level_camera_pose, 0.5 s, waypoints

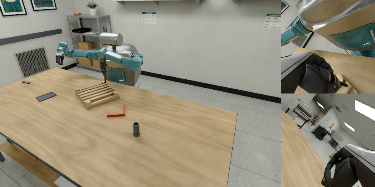R -709 499 1412, -1 90 -43, -1 -43 -90, 0, tips 17 41 107, 20 51 108, 7 45 63. L -348 594 1476, 4 99 -10, 47 -10 -87, 25, tips 18 -28 123, 25 -67 124, 6 -69 124. Base. Camera 761, -1 49 87, 100 2 0
R323625603499590457499457410000t500500500i500500500m500500500 L413648619504599490547490413025t500500500i500500500m500500500 B500500500

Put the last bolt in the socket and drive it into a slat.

Rt501505498i501496498m500500501 L413649619504599490547489413010t501470488i497515495m500514494
